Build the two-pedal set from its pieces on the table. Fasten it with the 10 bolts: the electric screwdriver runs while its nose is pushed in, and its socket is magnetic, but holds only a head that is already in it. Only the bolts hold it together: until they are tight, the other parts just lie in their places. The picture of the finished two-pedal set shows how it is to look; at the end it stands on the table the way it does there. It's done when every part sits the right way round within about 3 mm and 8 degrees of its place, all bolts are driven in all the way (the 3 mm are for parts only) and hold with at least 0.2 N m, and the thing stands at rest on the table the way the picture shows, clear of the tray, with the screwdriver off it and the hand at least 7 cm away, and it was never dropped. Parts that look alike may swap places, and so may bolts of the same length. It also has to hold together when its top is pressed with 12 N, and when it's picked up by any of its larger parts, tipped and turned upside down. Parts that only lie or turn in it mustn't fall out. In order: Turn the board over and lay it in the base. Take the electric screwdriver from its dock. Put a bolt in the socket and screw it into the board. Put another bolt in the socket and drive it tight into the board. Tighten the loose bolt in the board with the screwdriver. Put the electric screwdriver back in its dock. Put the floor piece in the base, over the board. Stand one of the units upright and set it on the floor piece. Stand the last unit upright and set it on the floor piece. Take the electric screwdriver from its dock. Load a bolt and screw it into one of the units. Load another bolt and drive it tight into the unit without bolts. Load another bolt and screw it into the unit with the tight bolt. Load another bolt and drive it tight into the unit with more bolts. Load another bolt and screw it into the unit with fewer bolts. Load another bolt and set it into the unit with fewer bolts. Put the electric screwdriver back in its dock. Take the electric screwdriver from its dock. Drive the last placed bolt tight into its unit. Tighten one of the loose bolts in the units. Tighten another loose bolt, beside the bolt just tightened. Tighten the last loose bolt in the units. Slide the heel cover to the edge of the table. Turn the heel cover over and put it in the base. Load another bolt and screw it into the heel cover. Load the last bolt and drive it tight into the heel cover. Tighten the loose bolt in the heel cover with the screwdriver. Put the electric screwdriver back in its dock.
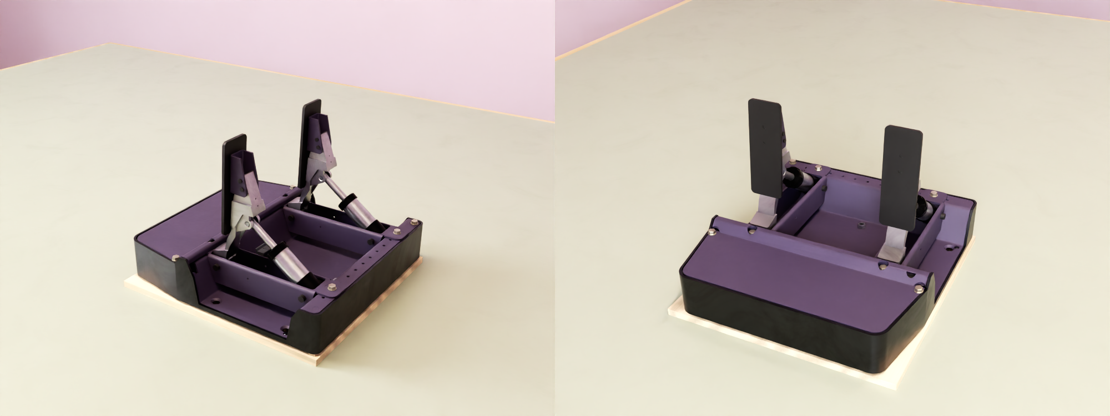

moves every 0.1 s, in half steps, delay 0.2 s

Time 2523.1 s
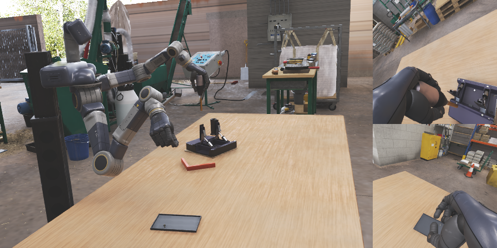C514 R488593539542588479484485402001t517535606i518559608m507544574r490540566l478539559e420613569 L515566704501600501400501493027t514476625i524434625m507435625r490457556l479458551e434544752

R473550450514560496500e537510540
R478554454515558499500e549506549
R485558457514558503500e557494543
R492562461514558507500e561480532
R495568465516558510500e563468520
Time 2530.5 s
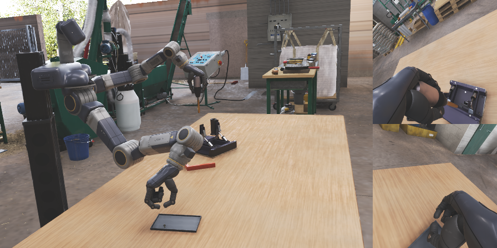C514 R475629501504597475403498476001t517535606i518559608m507544574r490540566l478539559e441603567 L511566692501600501400501493027t513476625i523434625m506435625r490457556l479458551e431545740

Lm500509497
hold
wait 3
Lt503478494
hold
hold
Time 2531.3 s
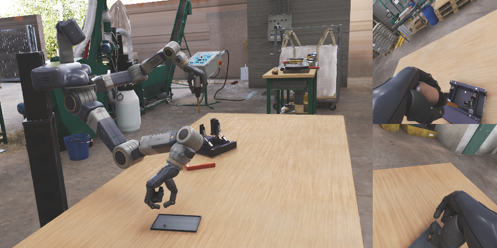C514 R475629501504597475403498476001t517535606i518559608m507544574r490540566l478539559e441603567 L511566692501600501400501493027t514476625i524434625m507434626r490457556l479458551e431545740

hold
hold
R497508508503510499500e514490507
R501520515504524499500e529480514 Lm499509496
R504526520504530499500e535472514
R503528522505530498500
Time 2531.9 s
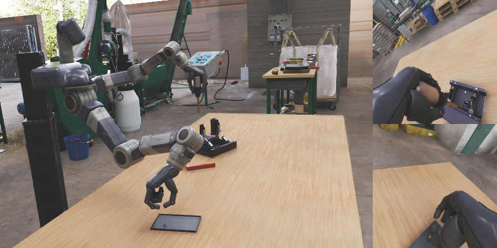C514 R475630502504597476402499479001t517535606i518559608m507544574r490540566l478539559e441603567 L511566692501600501400501493027t514476625i524434625m507434625r490457556l479458551e431545740

R501528522505530498500e524470504
R500528523507530498500
R500516517504520499500
R497504508
hold
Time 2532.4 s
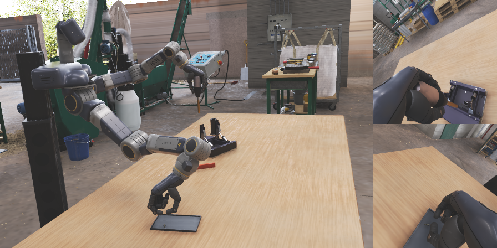C514 R476639508498598481400500510001t517535606i518559608m507544574r490540566l478539559e449595569 L511566692501600501400501493027t514476625i524434625m506435625r490457556l479458551e431545740

hold
hold
hold
hold
hold
hold
hold
hold
hold
hold
Li498511497
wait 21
Lm500508497
hold
hold
hold
hold
hold
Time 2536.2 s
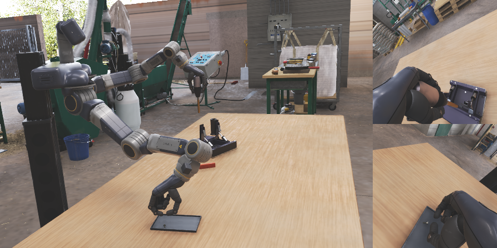C514 R476639509498598481401500511001t517535606i518559608m507544574r490540566l478539559e449595569 L511566692501600501400501493027t514476625i523434625m506435625r490457556l479458551e431545740

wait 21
R496500499
R497506497
R496512492
R495518490
R496522488
R497522490
R498518495501500498500
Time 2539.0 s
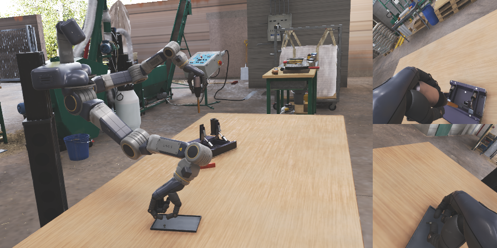C514 R476642507498598481401500511001t517535606i518559608m507544574r490540566l478539559e449594567 L511566692501600501400501493027t514476625i523434625m506435625r490457556l479458551e431545740

R496516499
R496512499
R497508501
R497504501
hold
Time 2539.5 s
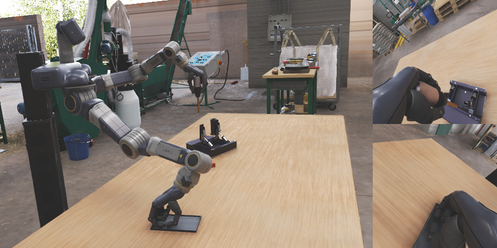C514 R476647505498598482401500511001t517535606i518559608m507544574r490540566l478539559e448592565 L511566692501600501400501493027t514476625i523434626m506435625r490457556l479458551e431545740

hold
hold
Rt500499501i499501501
hold
hold
hold
Rt500499502
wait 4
Rt500502501i500498501
Rt500501500i500498500r500500499
Rt501503498i501496498m500500497r500500497l501500498
Rt501504498i501496498
Rm500500497r500500497l501501497
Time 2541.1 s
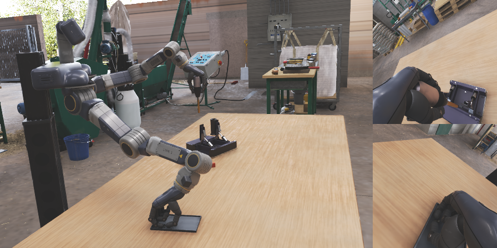C514 R476648505499598481401501511000t518537606i518558608m507544574r490540566l478539559e448592565 L511566692501600501400501493027t514476625i523434625m506435625r490457556l479458551e431545740

Rm500500497r500500497
Rt500501500i500498500m500500497r500500497l500500498
Rt500501500m500500497r500500497l500500498
Rm500500497r500500497l500500498
Rt500502500i500498500m500500497l500501498
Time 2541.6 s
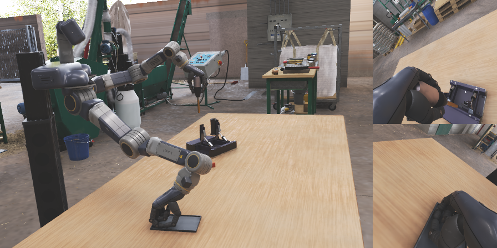C514 R476648505499598482401501511000t518540604i519554606m507544569r490540561l479540556e448592565 L511566692501600501400501493027t514476625i523434625m506435625r490457556l479458551e431545740

Rm500500497r500501497l500501498
Rm500500497l500501498
Rt500503499i501497499m500501498l500501498
Rm500501498r500501499
hold
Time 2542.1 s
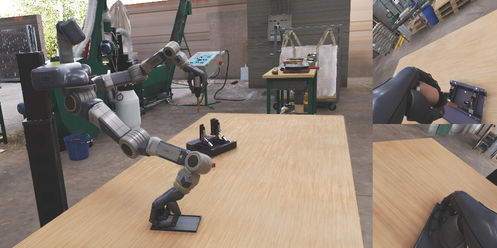C514 R476648505498598482401501511000t518540605i519554606m507544564r490541558l478541553e448592565 L511566692501600501400501493027t514476625i523434626m506435625r490457556l479458551e431545740

Ri500497499r499501499l500500499
Rr499501499
R497500501t500502499i500498499
R497498503m500500501r500501501l501500501
R497496503t500501500i500499500m500500502
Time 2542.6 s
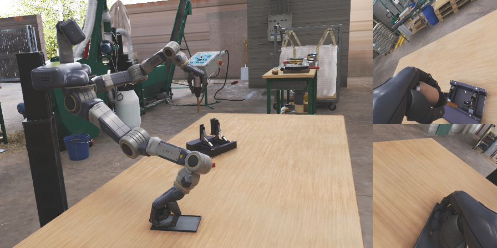C514 R476648505498598482401501511000t518540605i519553607m507545563r490542556l478542551e448592565 L511566692501600501400501493027t514476625i523434625m506435625r490457556l479458551e431545740

R497492501m500500503r500500502l501499502
R496488501m500499503r500499502l500499502
R496486501m500499503r500499502l500499502 Lt502478494
R497484503r500499502
R497480503
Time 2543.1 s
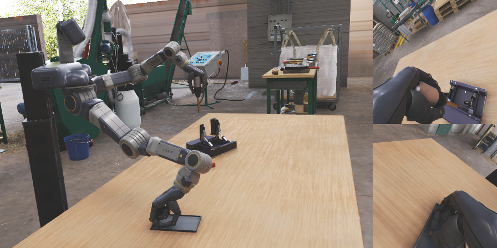C514 R476646505499598482401501511000t518540605i519554607m507544566r490542558l478541553e448593565 L511566692501600501400501493027t514476625i523434625m506435625r490457556l479458551e431545740

R497486501l501500501
R497494501m500500501
R497496501
hold
hold
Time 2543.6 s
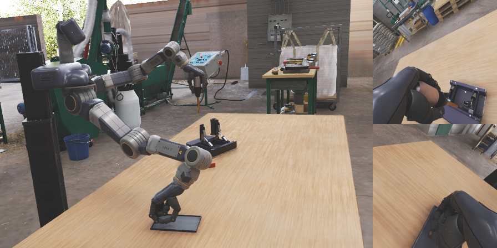C514 R476644505499598482401501511000t518540606i519554607m507543568r490541560l479541555e448593565 L511566692501600501400501493027t514476625i523434625m506435625r490457556l479458551e431545740

hold
hold
hold
hold
hold
hold
hold
hold
hold
hold
hold
hold
hold
hold
hold
hold
hold
hold
hold
hold
hold
hold
Ri500498499
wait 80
R497496503
R497486503
R499472502497500501500
R507448498488494504500
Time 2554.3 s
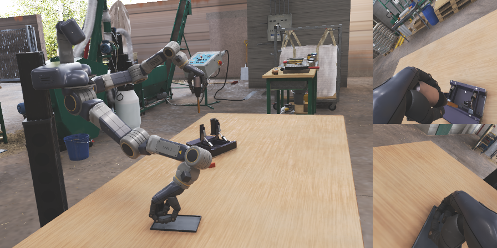C514 R476643505499598482401501511000t518540606i519553607m507543568r490541560l479541555e448593566 L511566692501600501400501493027t514476625i523434625m506435625r490457556l479458551e431545740

R513426494474488508500
R517410493461484514500
R520402490454482518500
R524402487452480517500
R524404487451478519500
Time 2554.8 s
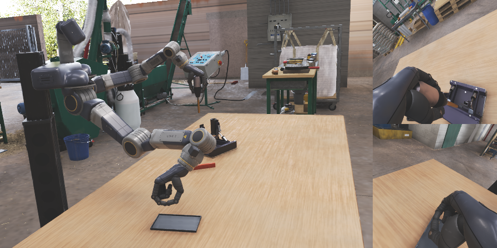C514 R479625503494591460400494502000t518540606i519553607m507543568r490541560l479541555e450593569 L511566692501600501400501493027t514476625i523434625m506435625r490457556l479458551e431545740

R526406492451478519500
R526408498452476522500e499510515
R530412510457472525500
R535418523464468530500
R541426535471466536500
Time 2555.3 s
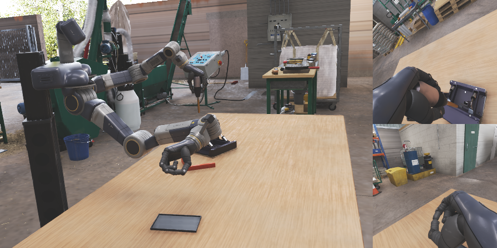C514 R487598499493564423404474487000t518540606i519553607m507543568r490541560l479541555e450596573 L511566692501600501400501493027t514476625i523434625m506435625r490457556l479458551e431544740

R544432549477464543500
R547432559478462545500
R547430561477460547500
R545432560479460548500
R544432557480462546500
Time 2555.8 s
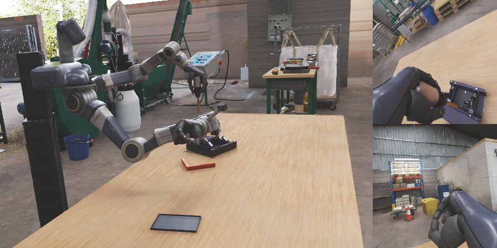C514 R502576512504540409433433468000t518540606i519553607m507543568r490541560l479541555e445604576 L511566692501600501400501493027t514476625i523434625m506435625r490457556l479458551e431544740

R544432556480462546500
R544430556479460548500
R546430558479460548500
R547434559478460545500
R540444562477462541500
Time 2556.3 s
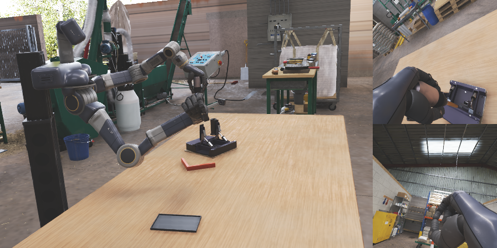C514 R514559526521529407478409466000t518540606i519553607m507543568r490541560l479541555e441608576 L511566692501600501400501493027t514476625i523434625m506435625r490457556l479458551e431544740

R529458569476462538500
R521478579475462536500
R512496589472462531500
R505508595470462526500
R500516597469462523500
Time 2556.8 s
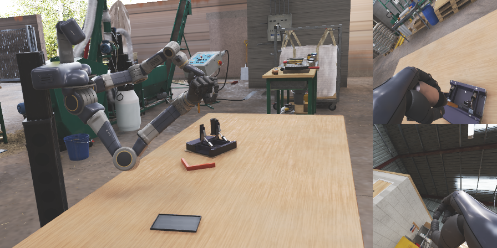C514 R525548549547520414525404492000t518540606i519553607m507543568r490541560l479541555e434613575 L511566692501600501400501493027t514476625i523434625m506435625r490457556l479458551e431544740

R500522599469462523500e458526498
R500522597471464524500
R499522595471464522500
R499522595471462522500
R500520597471462524500e488496475
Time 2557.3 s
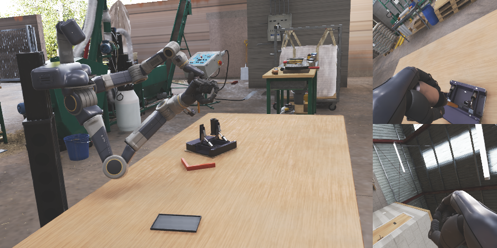C514 R526553574569511428541413527000t518540606i519553607m507543568r490541560l479541555e425619575 L511566692501600501400501493027t514476625i523434625m506435625r490457556l479458551e431545740

R500518597469462523500
R502518594469462523500
R500520591471464524500e526454437
R497526588471466522500
R493532582473470518500
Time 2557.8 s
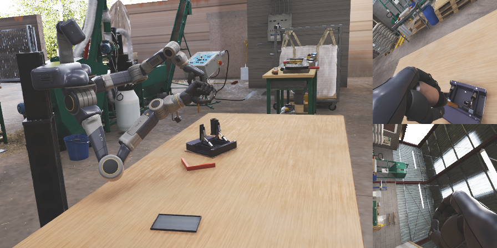C514 R528559604589511456540438567000t518540606i519553607m507543568r490541560l479541555e424614565 L511566692501600501400501493027t514476625i523434625m506435625r490457556l479458551e431545740

R484540577476474515500 Lm500507498
R473550573477476511500
R458562566477480507500e486498487
R446572560477484505500 Lm500508497
R443574554478484503500
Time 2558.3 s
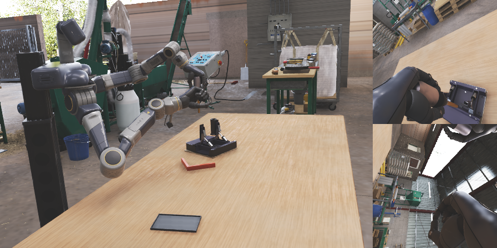C514 R523571624596513474529459587000t518540606i519553607m507543568r490541560l479541555e427608558 L511566692501600501400501493027t514476625i523434626m507434626r490457556l479458551e431545740

R443572554478484501500
R443570554480486502500
R445568555480488502500 L497498497
R445568555478488501500 L488500479
R446570553478486501500 L478504454
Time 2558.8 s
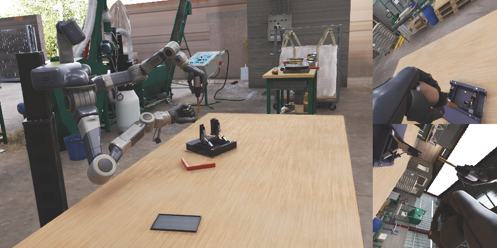C514 R507593641598511486516480597000t518540606i519553607m507543568r490541560l479541555e414616560 L511566692501600501400501493027t514476625i523434626m507434626r490457556l479458551e431545740

R446568551480486504500 L469510426
R449564550480486502500 L464516407
R469540540485490501500 L460516402e522496455
R492512529491494501500 L460514408
R506494519 L467510425
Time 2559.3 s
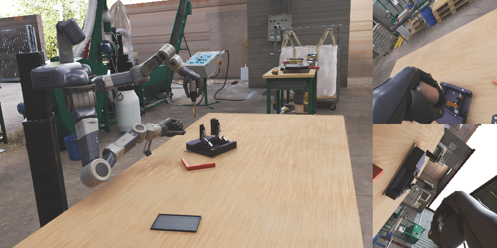C514 R494609655599509496504498600000t518540606i519553607m507543568r490541560l479541555e410619563 L503570672501600501400501493027t514476625i523434626m507434626r490457556l479458551e435545732

R511486510 L474510447499500502500
R507488505 L484502471
hold
R497498501 L497496501
hold
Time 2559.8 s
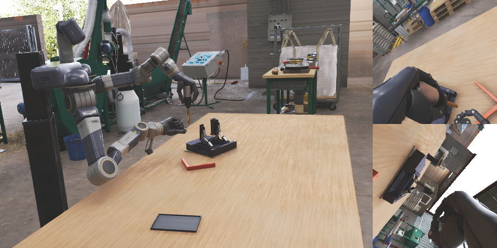C514 R496608658599510497503500600000t518540606i519553607m507543568r490541560l479541555e415618564 L498572659500600501400501493027t514476625i523434626m507434626r490457556l479458551e438545725

hold
hold
hold
Lt503478494
hold
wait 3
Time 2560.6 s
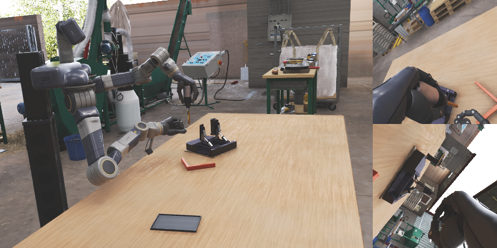C514 R496608658599510497503500600000t518540606i519553607m507543568r490541560l479541555e415618564 L498572659500600501400500493027t514476625i523434626m507434626r490457556l479458551e438545725

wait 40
Ri500499500 Lm499509497
hold
hold
Rt501502499
hold
hold
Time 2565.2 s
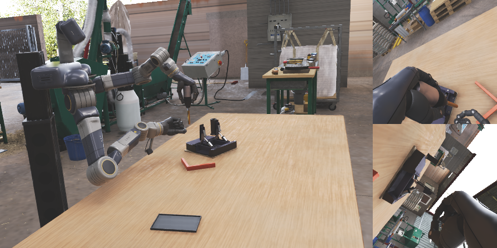C514 R496608658599510497503500600000t518540606i519553607m507543568r490541560l479541555e415618564 L498572659500600501400500493027t514476625i523434626m506435626r490457556l479458551e438545725

hold
hold
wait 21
Rt500502500
hold
Ri500498499
